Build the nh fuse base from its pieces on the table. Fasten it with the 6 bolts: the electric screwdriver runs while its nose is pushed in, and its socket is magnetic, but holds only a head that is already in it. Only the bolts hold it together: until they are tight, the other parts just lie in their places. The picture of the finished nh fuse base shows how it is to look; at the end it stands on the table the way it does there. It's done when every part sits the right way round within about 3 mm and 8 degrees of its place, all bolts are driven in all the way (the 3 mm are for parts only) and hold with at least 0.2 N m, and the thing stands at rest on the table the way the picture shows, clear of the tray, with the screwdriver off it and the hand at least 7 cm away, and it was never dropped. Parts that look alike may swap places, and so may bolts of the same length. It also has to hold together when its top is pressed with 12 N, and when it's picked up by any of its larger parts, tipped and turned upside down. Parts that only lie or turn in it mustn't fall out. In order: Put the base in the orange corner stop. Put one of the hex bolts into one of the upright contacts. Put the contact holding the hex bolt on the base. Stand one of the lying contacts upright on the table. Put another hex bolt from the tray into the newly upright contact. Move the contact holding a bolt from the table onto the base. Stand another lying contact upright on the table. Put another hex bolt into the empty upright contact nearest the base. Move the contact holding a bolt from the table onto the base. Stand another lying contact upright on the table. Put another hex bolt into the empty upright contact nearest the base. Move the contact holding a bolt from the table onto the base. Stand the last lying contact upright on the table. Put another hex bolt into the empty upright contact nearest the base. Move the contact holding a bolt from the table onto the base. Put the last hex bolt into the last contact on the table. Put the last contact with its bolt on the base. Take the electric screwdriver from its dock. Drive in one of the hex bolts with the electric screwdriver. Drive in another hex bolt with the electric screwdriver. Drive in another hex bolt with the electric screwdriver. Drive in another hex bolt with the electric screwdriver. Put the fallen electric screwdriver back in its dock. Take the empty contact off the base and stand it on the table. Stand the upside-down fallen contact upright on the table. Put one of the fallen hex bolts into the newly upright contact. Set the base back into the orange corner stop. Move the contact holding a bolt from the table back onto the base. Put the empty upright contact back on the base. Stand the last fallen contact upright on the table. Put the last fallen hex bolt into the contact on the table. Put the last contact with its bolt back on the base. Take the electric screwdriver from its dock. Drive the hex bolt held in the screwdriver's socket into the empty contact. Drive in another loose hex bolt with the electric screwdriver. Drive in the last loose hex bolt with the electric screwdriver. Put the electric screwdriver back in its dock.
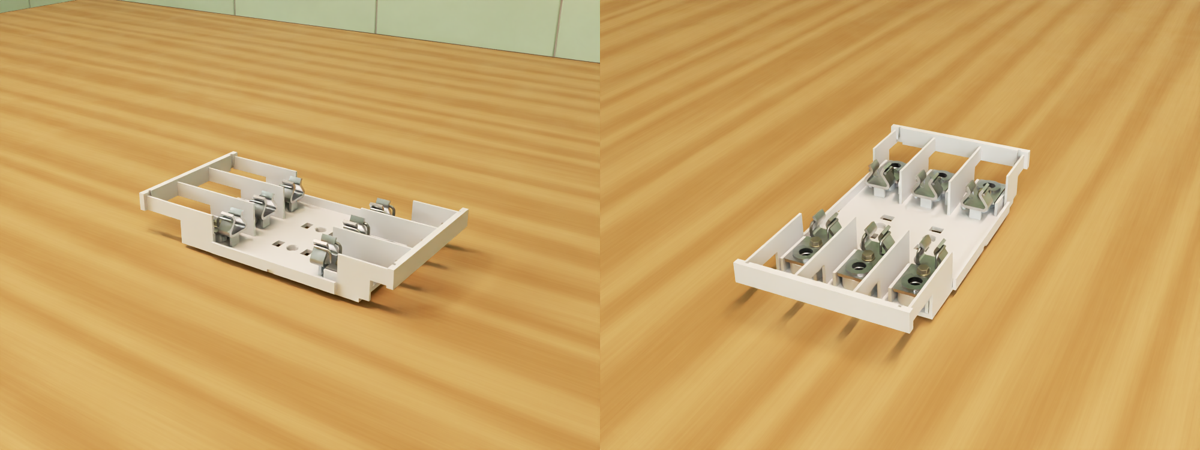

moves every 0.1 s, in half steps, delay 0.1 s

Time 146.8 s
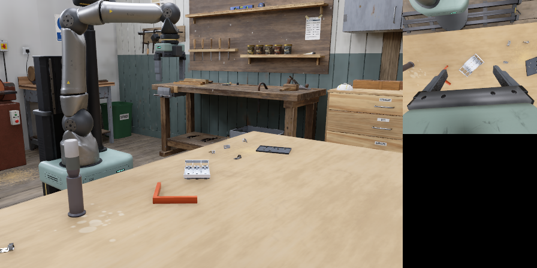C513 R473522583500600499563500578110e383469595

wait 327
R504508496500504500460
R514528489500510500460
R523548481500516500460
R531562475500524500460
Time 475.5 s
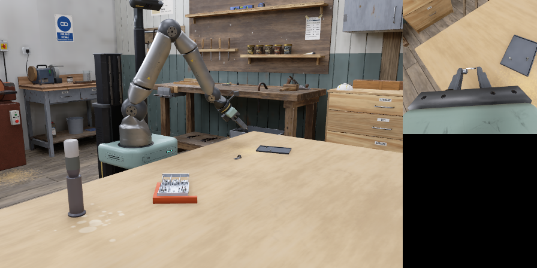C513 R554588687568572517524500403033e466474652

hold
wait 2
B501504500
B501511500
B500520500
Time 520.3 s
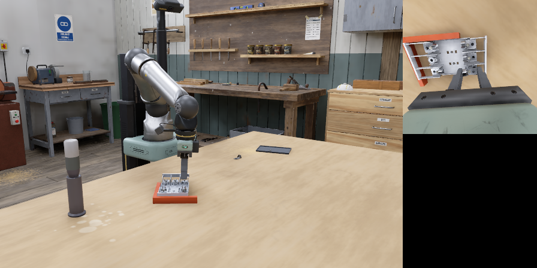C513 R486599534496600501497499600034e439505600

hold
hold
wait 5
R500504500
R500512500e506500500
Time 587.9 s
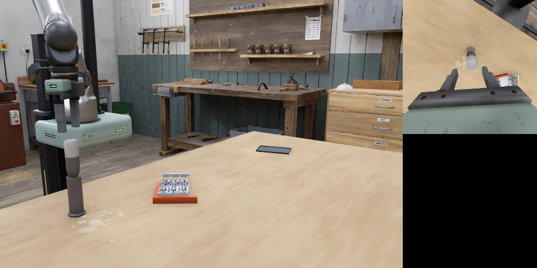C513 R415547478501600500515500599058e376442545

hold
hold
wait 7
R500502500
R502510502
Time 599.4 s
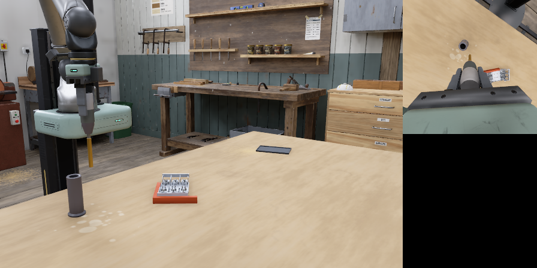C513 R427538487501600500509500600036e378431546

R590514548500490500500
R586520548500490500500
R584524548500488498500
R584530546500490498500
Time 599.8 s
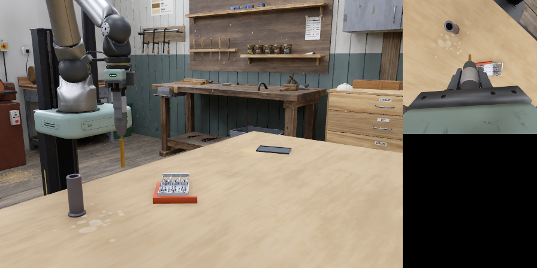C513 R447542497500600500501500600036e387432544

R582538546500490500500
R578546544500490500500
R566546539500492500500
R551536530500494500500e537526480
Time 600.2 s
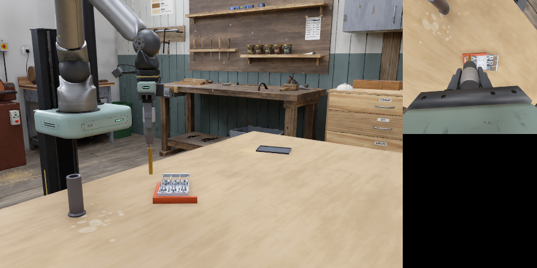C513 R465552508500600500493500600036e399437540

R537522520500494498500
R525512513
R514506507500498500500
R510502504
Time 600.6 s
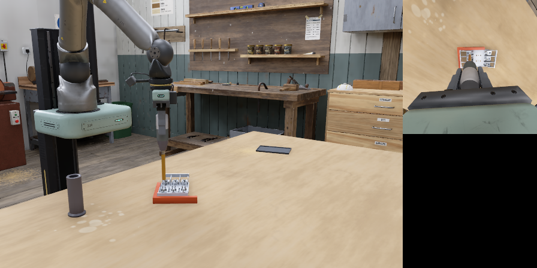C513 R472557512501600500490500599036e405442537

R504500504
hold
R500498500
hold
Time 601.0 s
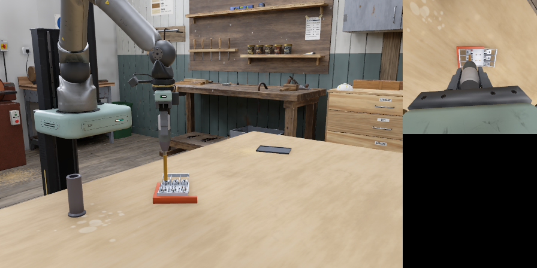C513 R473557512501600500489500599036e407442537

hold
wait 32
R498506500
R494526498
R490536498e514510493
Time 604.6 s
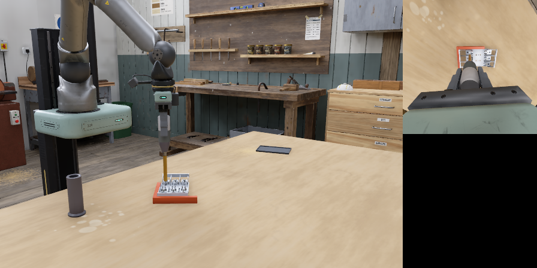C513 R473560512501600500489500599036e407444535

R492524498
R498506500
hold
hold
hold
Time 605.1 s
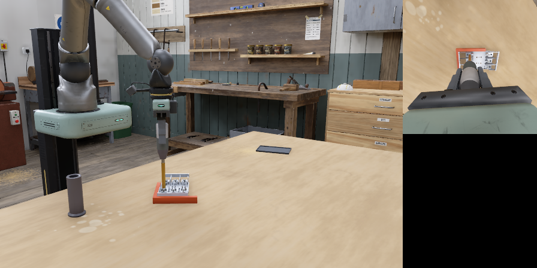C513 R472564512501600500489500599036e409444535

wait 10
R500500500
R500506500
R500514500e500516502
R500512500
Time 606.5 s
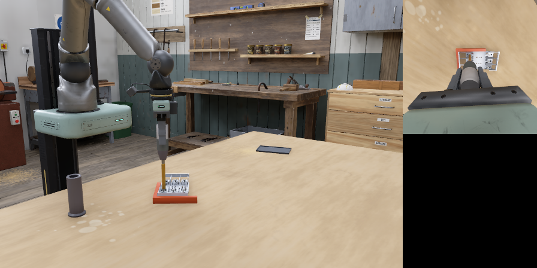C513 R472565512501600500489500599036e409445535

hold
hold
hold
hold
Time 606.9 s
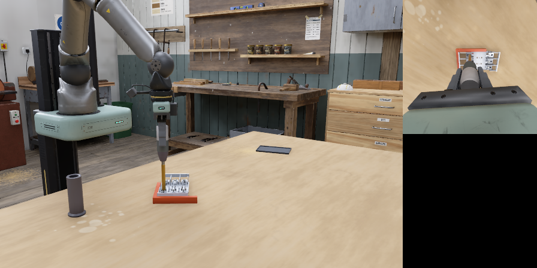C513 R472565512500600500489500599036e409446535

hold
hold
hold
hold
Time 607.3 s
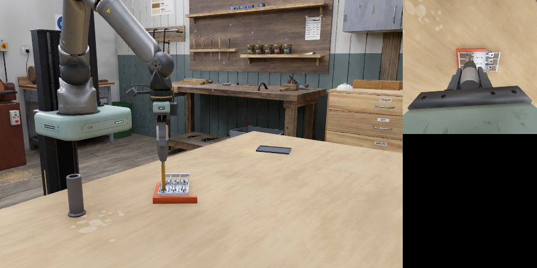C513 R472565512500600500489500599036e409446535

hold
hold
hold
hold
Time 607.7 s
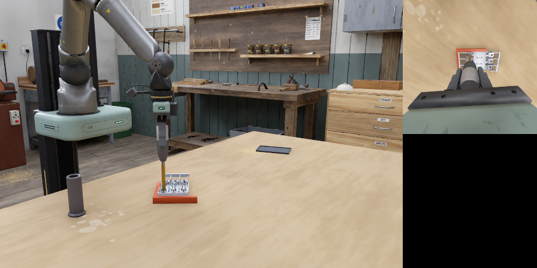C513 R472565512500600500489500599036e409446535

hold
hold
hold
hold
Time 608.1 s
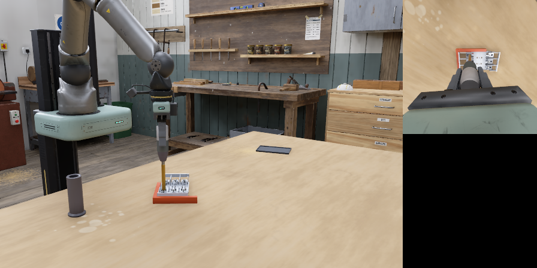C513 R472565512500600500489500599036e409446535

R500504502
R498504504
Re504500508
hold
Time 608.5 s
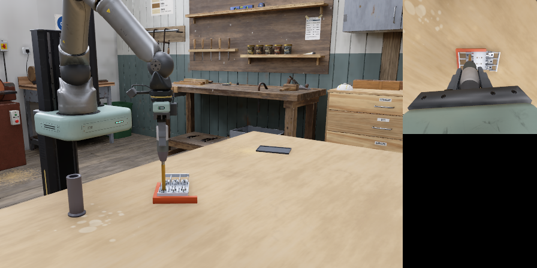C513 R472565512501600499489501599036e409446536

hold
hold
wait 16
R500506502
R500516502e502514498
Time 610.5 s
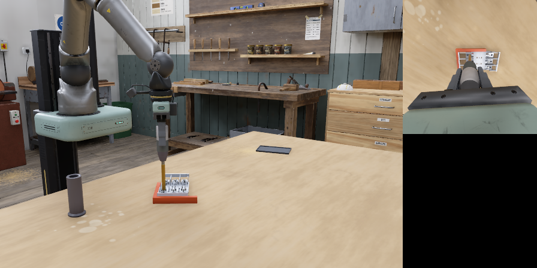C513 R472565512501600500489501599036e409446537

R500528502e500526498
R500532504
R500534502e502522492
hold
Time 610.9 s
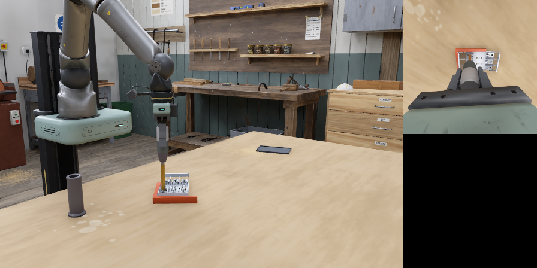C513 R472566512501600499489501599036e409448537

R496530500
hold
hold
hold
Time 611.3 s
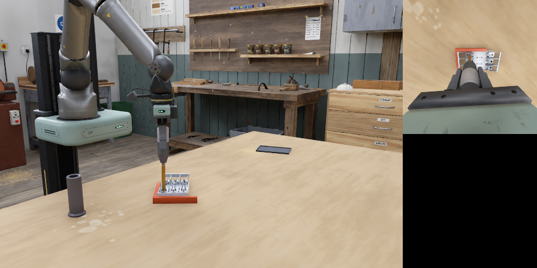C513 R472568512501600500489501599036e409450537

hold
hold
hold
hold
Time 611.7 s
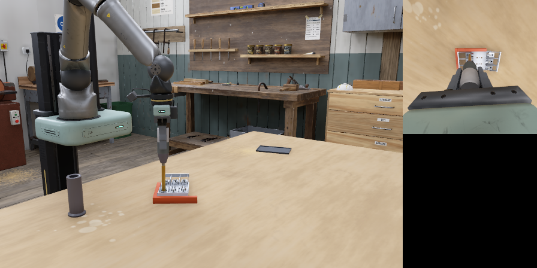C513 R472568512501600500489501599036e409450537

hold
hold
hold
hold
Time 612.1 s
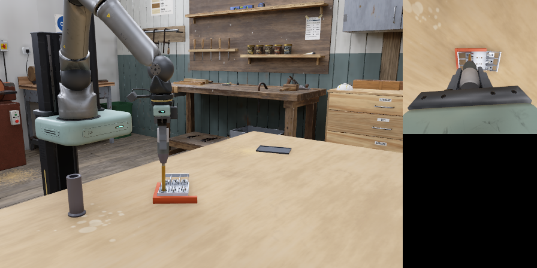C513 R472568512501600500489501599036e409450537

hold
hold
hold
hold
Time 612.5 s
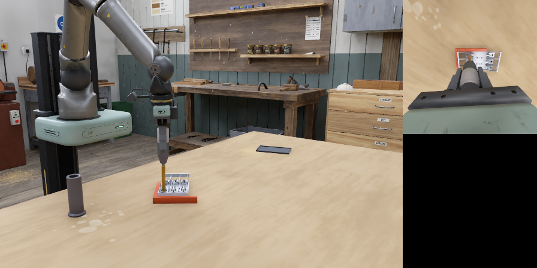C513 R472568512502600500489501599036e409450537

hold
hold
hold
hold
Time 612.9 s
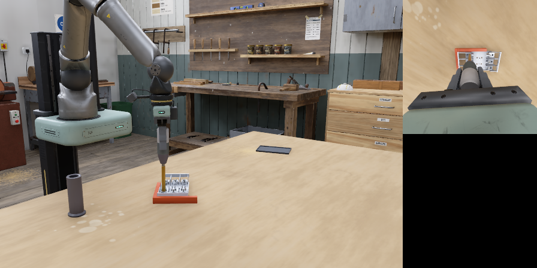C513 R472568512502600500489501599036e409450537

hold
hold
hold
hold
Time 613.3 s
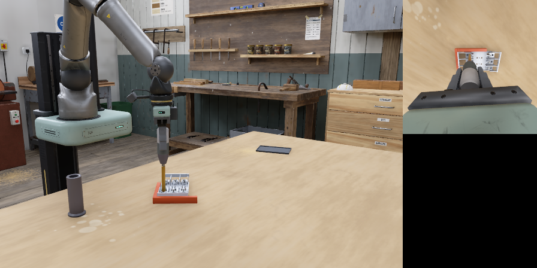C513 R472569512502600500489500599036e409450537

hold
hold
hold
hold
hold
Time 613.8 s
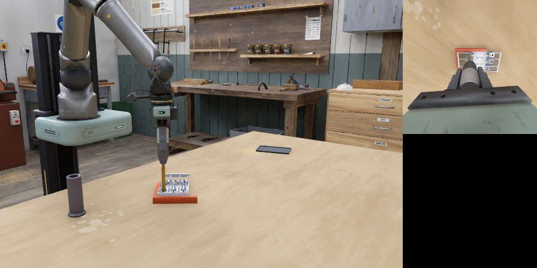C513 R472569512502600500489501599036e409450537

hold
hold
hold
hold
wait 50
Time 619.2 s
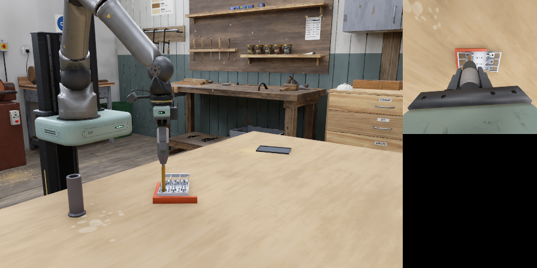C513 R472569512502600500489501599036e409450537

hold
hold
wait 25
R496514500
R500514490510500502500
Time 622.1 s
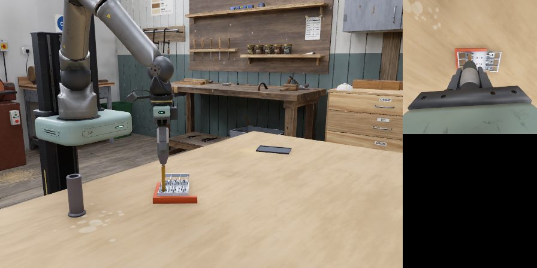C513 R472569512502600500489501599036e409450537

R503516478522500503500
R504518466530500503500
R502520464532500501500
R502524462534500498500
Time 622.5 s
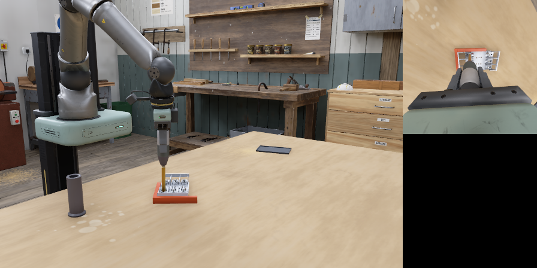C513 R473569507500599514489486598036e407457528

R502526464534500498500
R501526468530500499500
R499524476524500499500
R499518484516500497500
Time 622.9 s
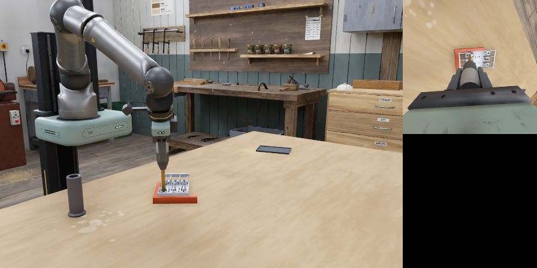C513 R473571498499592540489460591036e406474516

R502508492506500500500
R502500498500500500500
R500494500
R498490498
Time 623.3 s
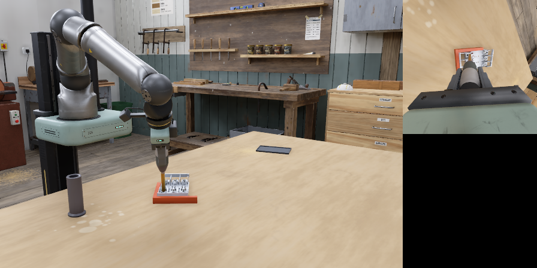C513 R473572495499588547489453588036e407480513

R500484496
R502476490
R501474486
R501472484502500500500
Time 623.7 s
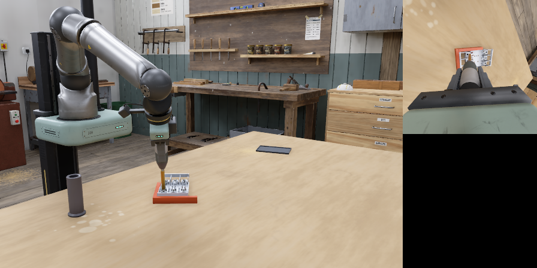C513 R473568494499589546489454588036e407478514

R499472484
R500482492
hold
R500498500
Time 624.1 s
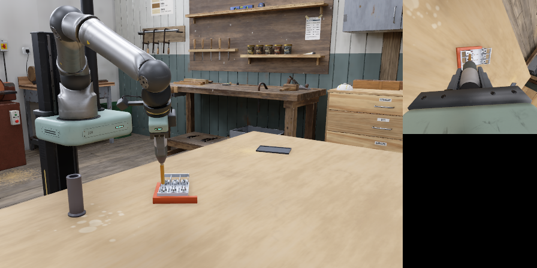C513 R473563491499588547489453588036e407478514

hold
hold
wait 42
R502496506496500500500
R509490518488500499500
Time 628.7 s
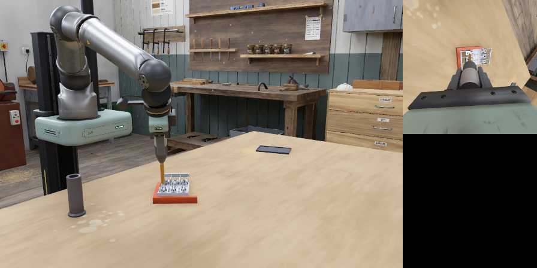C513 R473563491499588547489454588036e407478514

R516482533478500497500
R522480547468502497500
R524482553464502498500e503424556
R520484553466500500500
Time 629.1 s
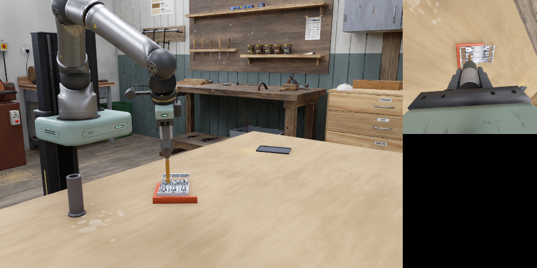C513 R477560500501596528489472595036e406466521

R514486545470500499500
R514488537476500497500
R509492528482500499500
R507496518488500501500
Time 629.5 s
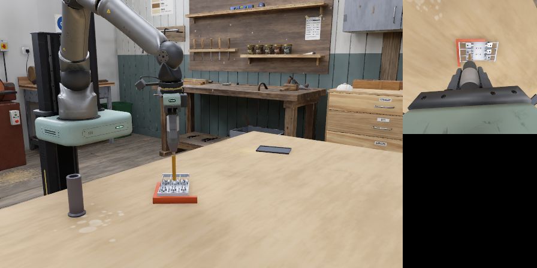C513 R480558509503600506489494599036e408452534

R505496514492500500500
R502496508
R502496506498500500500
hold
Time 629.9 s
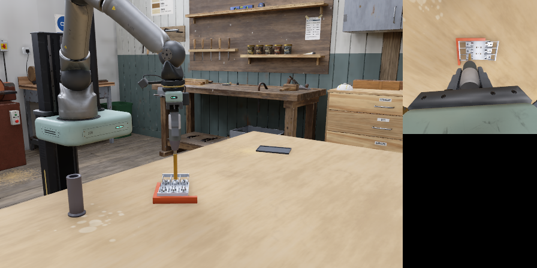C513 R481558512503600501489499599036e410449538

R500498500
hold
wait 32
R498506502500506500500
R496518504500518500500e515498511
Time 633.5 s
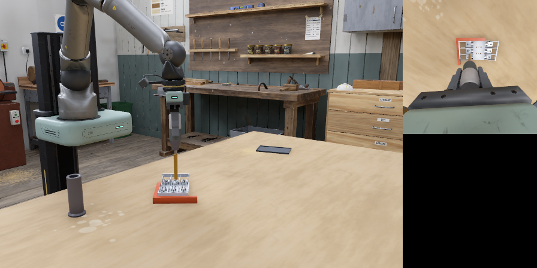C513 R482558512502600501489500599036e410449539

R492526504500528500500e525494521
R490526502498530500500e525494523
R492518498498522500500
R496506498500510500500e508498508
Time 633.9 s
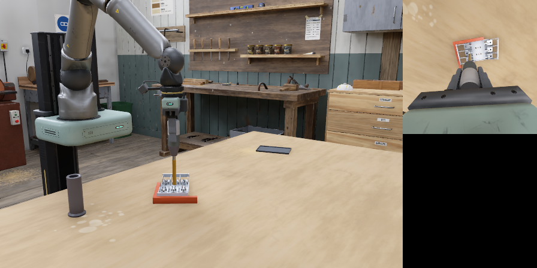C513 R480563512502600500507500600036e414448542

hold
hold
hold
hold
hold
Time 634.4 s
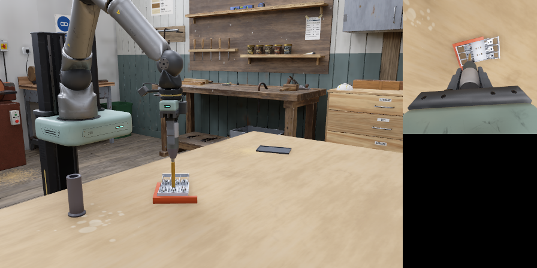C513 R480564512502600500512500599036e415448543

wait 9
R500500500
R500506500
R500514500e500514502
R500514500
hold
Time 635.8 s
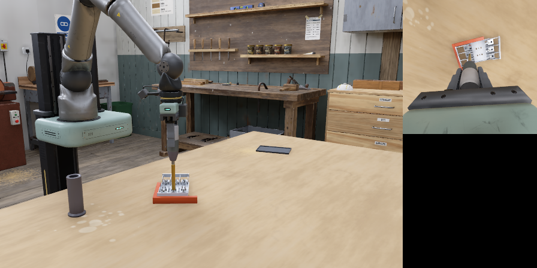C513 R480567512502600500512500599036e416450543

R500502500500502500500
hold
hold
hold
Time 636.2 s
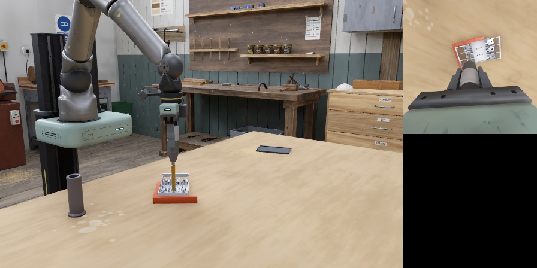C513 R480567512502600499512500599036e416450543

hold
hold
hold
hold
